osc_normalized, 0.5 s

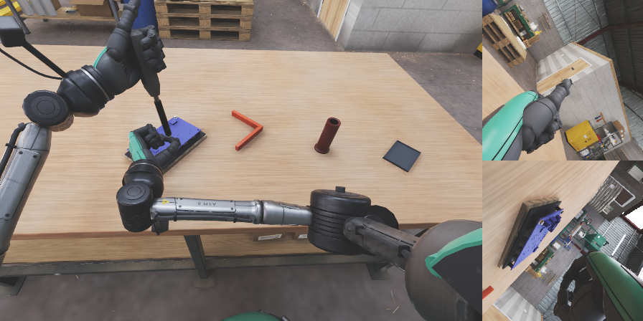R 554 -7 145, 69 -72 -8, 70 69 -19, 0, tips 18 40 106, 19 54 107, 6 45 63, -10 43 56, -22 42 51. L 569 -46 353, -7 -98 19, -100 6 -1, 0, tips 67 -95 80, 22 -39 74, 5 -34 69, -11 -32 67, -29 -43 74. Base. Head -18 42. Camera 140 -26 517, 61 -23 -76, -31 -95 4

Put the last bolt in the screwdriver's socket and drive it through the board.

[0.001, -0.002, -0.005, 0.096, 0.095, -0.027, 1.00, 0.000, 0.000, 0.000, 0.000, 0.000, 0.000, 0.000, 0.000, 0.000, 0.000, 0.000, 0.000, 0.000, 0.000, 0.000, 0.000, 0.000, 0.000, 0.000, 0.000, 0.000, 1.00, 0.000, 0.000, 0.000, 0.000, 0.000, 0.000, 0.000, 0.000, 0.000, 0.000, 0.000, 0.000, 0.000, 0.000, 0.000, 0.000, 0.000, 0.000, 0.000, 0.000]
